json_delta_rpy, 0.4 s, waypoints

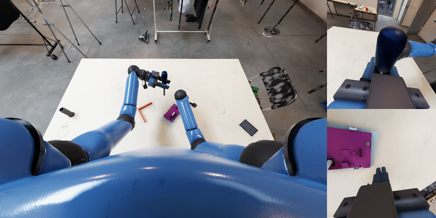R 514 -177 48, 19 -32 -93, 90 -32 29, 3. L 560 -28 254, -16 -93 -34, -99 17 1, 35. Base. Head 0 63. Camera 94 0 821, 45 0 -89, 0 -100 0

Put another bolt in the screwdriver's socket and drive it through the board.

{"right": {"position": {"x": 10.5, "y": 46.6, "z": 11.3}, "rotation": {"roll": -18.8, "pitch": -2.4, "yaw": 22.7}, "grip": 0.04}, "left": {"position": {"x": -1.0, "y": 0.4, "z": -2.1}, "rotation": {"roll": 0.1, "pitch": -0.1, "yaw": 0.1}, "grip": 0.01}, "base": {"forward": 0.0, "left": 0.1, "turn_left": 0.0}, "head": {"pan": 0.1, "tilt": 0.0}}
